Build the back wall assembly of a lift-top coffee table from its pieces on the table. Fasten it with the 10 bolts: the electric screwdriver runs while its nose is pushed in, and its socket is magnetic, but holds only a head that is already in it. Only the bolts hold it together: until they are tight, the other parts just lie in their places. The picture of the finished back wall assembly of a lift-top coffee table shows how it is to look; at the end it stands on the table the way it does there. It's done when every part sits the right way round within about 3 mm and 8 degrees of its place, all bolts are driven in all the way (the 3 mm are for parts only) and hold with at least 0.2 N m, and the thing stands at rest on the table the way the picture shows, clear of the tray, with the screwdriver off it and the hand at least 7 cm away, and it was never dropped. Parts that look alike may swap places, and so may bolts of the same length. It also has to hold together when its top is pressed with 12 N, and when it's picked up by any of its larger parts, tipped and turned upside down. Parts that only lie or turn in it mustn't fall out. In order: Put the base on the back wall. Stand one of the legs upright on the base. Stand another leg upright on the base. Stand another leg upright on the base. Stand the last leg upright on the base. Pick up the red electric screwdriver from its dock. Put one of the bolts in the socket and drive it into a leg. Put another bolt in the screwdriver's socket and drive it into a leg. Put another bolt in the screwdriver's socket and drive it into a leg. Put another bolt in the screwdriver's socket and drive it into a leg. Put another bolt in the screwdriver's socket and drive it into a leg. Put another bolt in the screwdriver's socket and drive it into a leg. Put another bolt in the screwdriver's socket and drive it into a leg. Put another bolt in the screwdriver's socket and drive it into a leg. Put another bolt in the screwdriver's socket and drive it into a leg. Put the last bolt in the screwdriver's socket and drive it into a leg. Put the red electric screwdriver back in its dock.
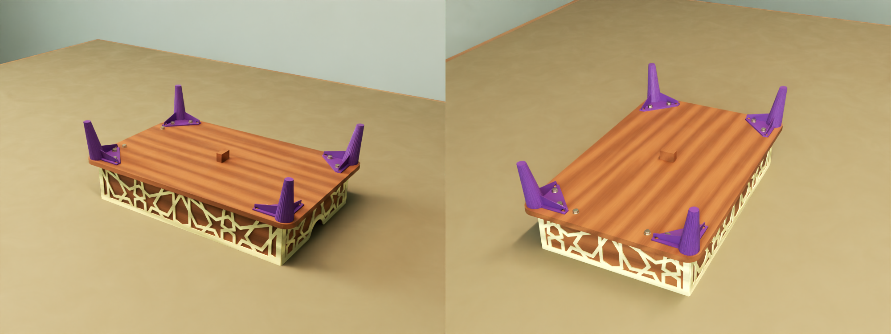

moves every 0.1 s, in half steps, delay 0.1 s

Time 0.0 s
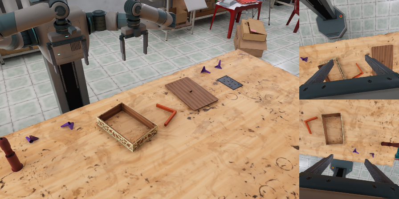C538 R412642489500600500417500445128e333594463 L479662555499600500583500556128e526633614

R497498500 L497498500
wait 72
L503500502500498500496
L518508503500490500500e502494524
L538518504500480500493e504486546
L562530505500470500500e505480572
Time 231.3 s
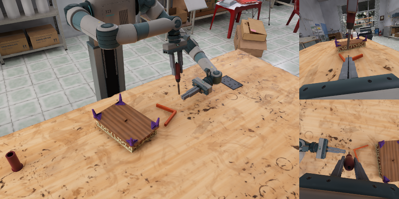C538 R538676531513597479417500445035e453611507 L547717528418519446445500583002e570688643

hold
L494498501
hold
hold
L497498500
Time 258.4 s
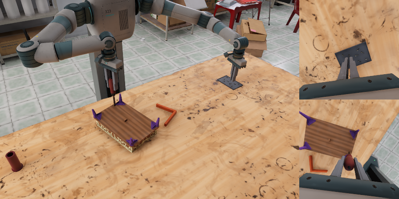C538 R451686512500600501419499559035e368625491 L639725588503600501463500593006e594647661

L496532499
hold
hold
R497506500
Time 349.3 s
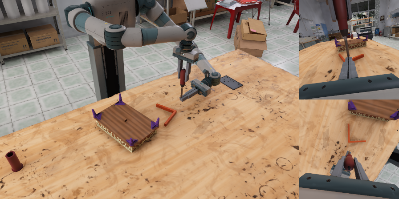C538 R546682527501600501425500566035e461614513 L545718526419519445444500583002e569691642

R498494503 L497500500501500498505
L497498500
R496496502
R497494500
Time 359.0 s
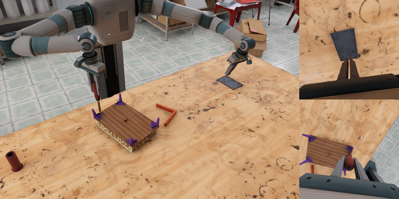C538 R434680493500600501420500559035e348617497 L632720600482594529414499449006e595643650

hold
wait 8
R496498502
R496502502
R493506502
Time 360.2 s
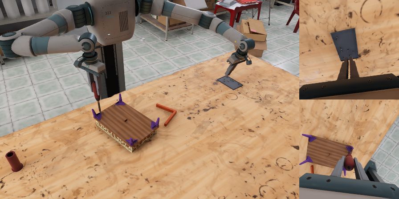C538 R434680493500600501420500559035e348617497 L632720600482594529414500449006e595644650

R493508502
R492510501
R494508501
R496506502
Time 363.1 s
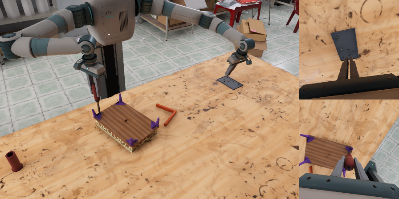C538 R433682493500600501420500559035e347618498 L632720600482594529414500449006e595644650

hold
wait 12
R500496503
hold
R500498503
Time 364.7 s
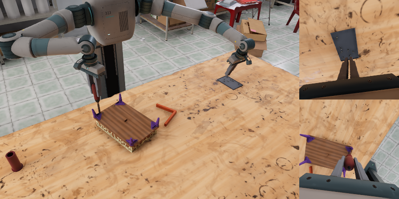C538 R433682493500600501420500559035e347618498 L632720600482594529414500449006e595644650

R500500503
R499502502
R499504502
R499506502
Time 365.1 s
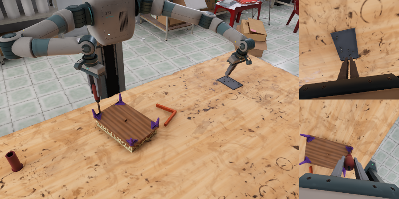C538 R433683493500600501420500559035e348619498 L632720600482594529414500449006e595644650

R498506503
R498506503
R498504503
R499504502
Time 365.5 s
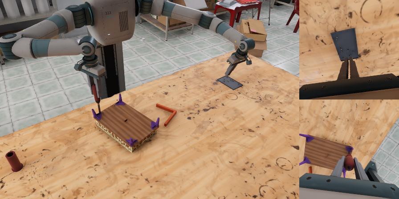C538 R433684493500600501420500559035e348619498 L632720600482594529414500449006e595644650

R499504502
R499496502
hold
hold
hold
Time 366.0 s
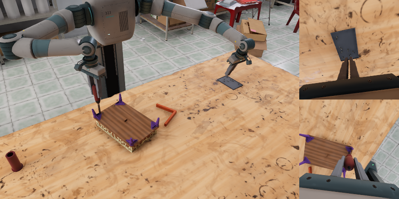C538 R433684493500600501420500559035e348619498 L632720600482594529414500449006e595644650

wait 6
R499498502
R496500502
R496502502
hold
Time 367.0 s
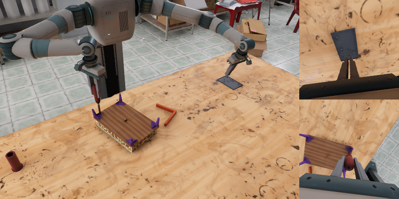C538 R433684493501600501420500559035e348619498 L632720600482594529414500449006e595644650

R497504500
hold
R499506502
hold
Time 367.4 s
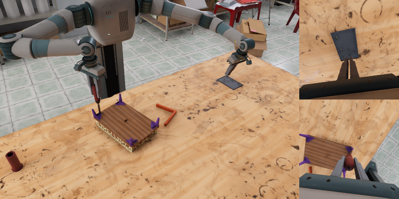C538 R433684493501600501420500560035e347620498 L632720600482594529414500449006e595644650

R499506502
hold
R497506500
hold
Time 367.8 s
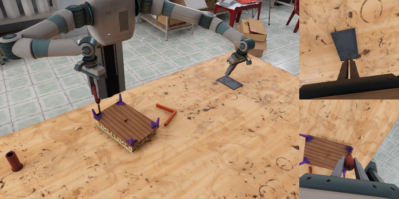C538 R433685493500600501420500559035e348620498 L632720600482594529414500449006e595644650

hold
hold
hold
hold
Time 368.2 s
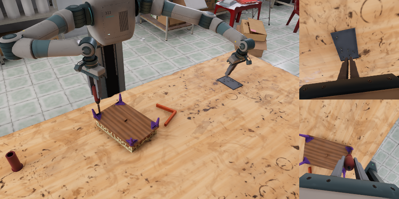C538 R433685493500600501420500560035e348620498 L632720600482594529414500449006e595644650

hold
hold
hold
hold
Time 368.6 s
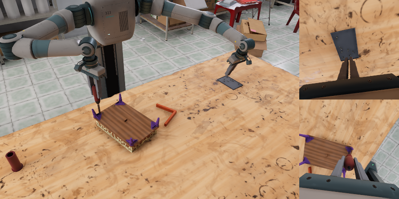C538 R433685493500600501420500560035e348620498 L632720600482594529414500449006e595644650

R499506502
hold
hold
hold
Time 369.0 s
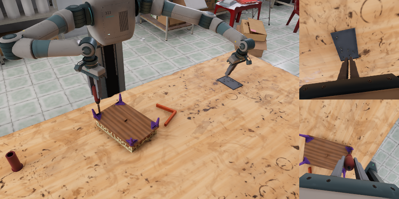C538 R433685493500600500420500560035e348620498 L632720600482594529414500449006e595644650

hold
hold
hold
hold
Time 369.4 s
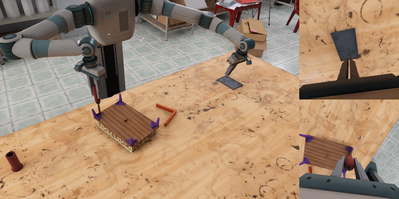C538 R433685493501600501420500559035e347620498 L632720600482594529414500449006e595644650

Re504512498
hold
R498506503
hold
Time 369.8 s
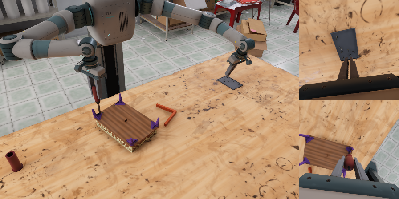C538 R433685493501600501420500559035e348621498 L632720600482594529414500449006e595644650

hold
hold
hold
R499506502
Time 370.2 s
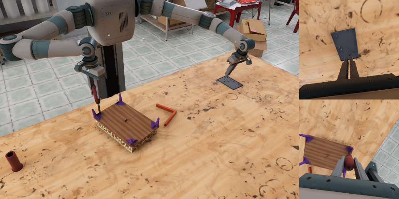C538 R433685493501600500420500559035e348621498 L632720600482594529414500449006e595644650

hold
hold
hold
R496506502 L497502500
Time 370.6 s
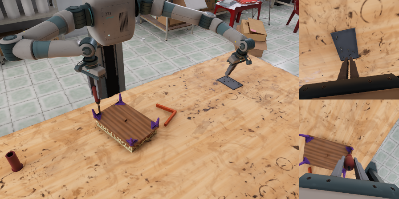C538 R433685493500600500420500559035e348621498 L632720600482594529414500449006e595644650

L500514500500502500500
L500526500500504500500
R498506503 L501534498500506500500
L501538498500506500500
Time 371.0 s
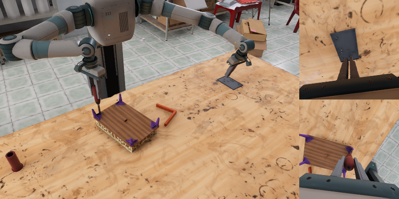C538 R433685493501600500420500559035e347621498 L632723600482594529414500450006e595645649

L502538497500506500500
R499506502 L502534497500506500500
L501522498
L500512500
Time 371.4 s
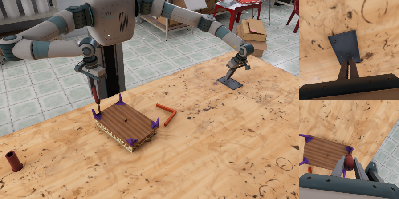C538 R433686493501600500420500559035e348621498 L633728599483594530412499452006e594648647

R498506503
R498506503
hold
hold
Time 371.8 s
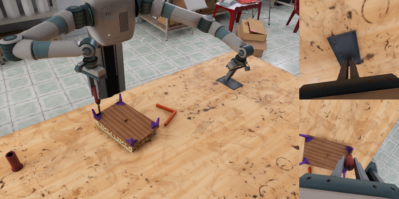C538 R433686493500600500420500559035e348621498 L633730599483594530412499453006e594648646

hold
R498506503 L498500499
L498502499
L498504499
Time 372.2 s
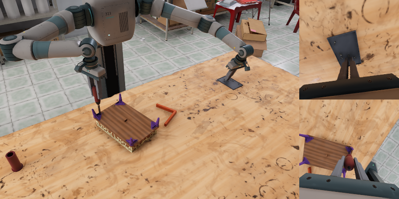C538 R433686493500600500420500559035e348621498 L633730599483594530412499453006e594648646

L498504499
R497506500 L497506500
L497506500
L499506502
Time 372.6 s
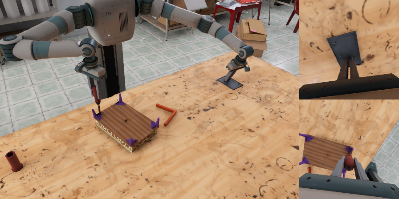C538 R433686493500600500419500559035e348621498 L633731599483594530412499453006e594649646

R498506503 L499498502
hold
R498506503502500501500
hold
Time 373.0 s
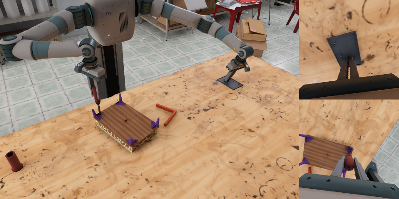C538 R433686493501600501420500559035e347622498 L633731599483594530412500453006e594649645

hold
hold
hold
R498506503
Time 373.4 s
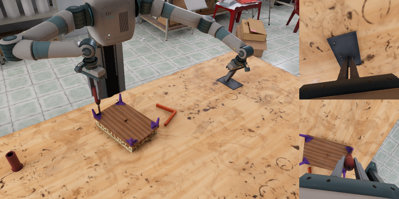C538 R433686493501600501420500559035e347622498 L633731599483594530412499453006e594649645

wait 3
L497496500
L497496500498500499504
L497496500498500499504
L497496500498500499497
R498508503
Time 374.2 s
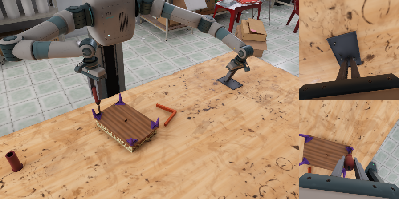C538 R433686493500600501420500559035e348622498 L633731599484594530412500453010e594649646

hold
R498506503 L500498500497500498500
L501500498494500495500
R498506503 L502500497488500493500
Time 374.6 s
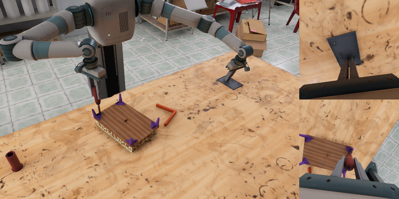C538 R433686493500600501420500559035e348622498 L633731599484594529412500453005e594649647

L502500494486500492500
L501498493483500492500
L501498493483500492500
L500500497480500490500
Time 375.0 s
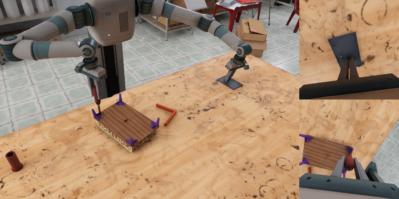C538 R433686493500600501420500559035e348622498 L633731598488596523412500453005e595649652

L500500500477500487500
L498502503473500486500
L496502505473500486500
L495500504477500490500
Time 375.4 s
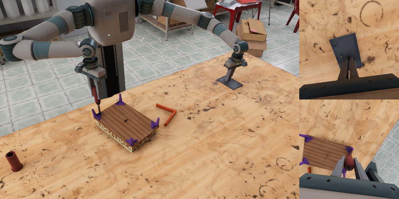C538 R433686493500600501420500559035e348622498 L634731598494599513412500453005e595648662

L495498504485500493500
hold
L497498500
hold
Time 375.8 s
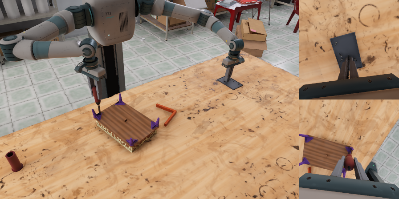C538 R433686493500600500420500559035e348622498 L633731598498600503412500453005e595647670

hold
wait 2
L497502500
L497504500
L497506500
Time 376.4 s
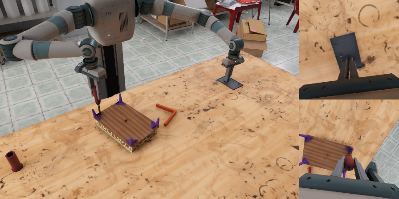C538 R433686493500600501420500559035e348622498 L633732598498600503412500453005e595647671

L497498500
hold
hold
hold
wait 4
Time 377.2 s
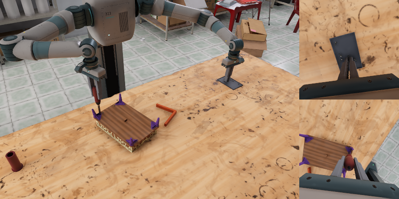C538 R433686493500600501420500559035e348622498 L633732598498600503412500453005e595647671

hold
hold
L499498502500500500495
hold
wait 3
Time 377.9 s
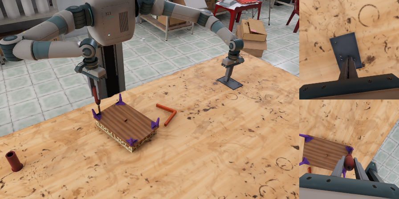C538 R433686493500600501420500559035e348622498 L633732598498600503412500453002e595647671

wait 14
R498502503
R498496503
R499496492513500500500
R499498479526500500500
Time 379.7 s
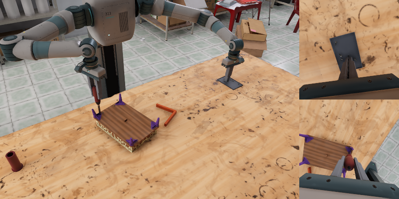C538 R433686493500600501420500559035e348622498 L633732598498600503412500453002e595647671

R499502466537500501500
R501506460543500500500
R500508457544500502500
R500512457544498502500
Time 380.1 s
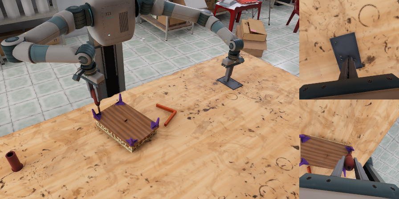C538 R433686488500598519420489559035e350622497 L633732598498600503412500453002e595647671

R497514458544498502500
R497516458543498500500
R497508465532500502500
R497498478519500502500
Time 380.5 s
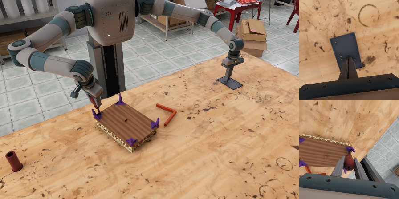C538 R433688481500591542419475554035e357625494 L633732598498600503412500453002e595647671

R497482488
R498468493
R501468496
hold
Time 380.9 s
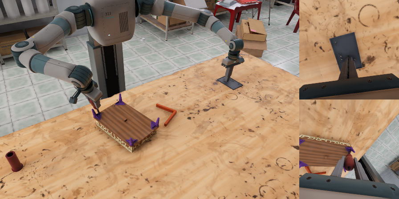C538 R433686478499589546420472552035e361626493 L633732598498600503412500453002e595647671

hold
hold
hold
hold
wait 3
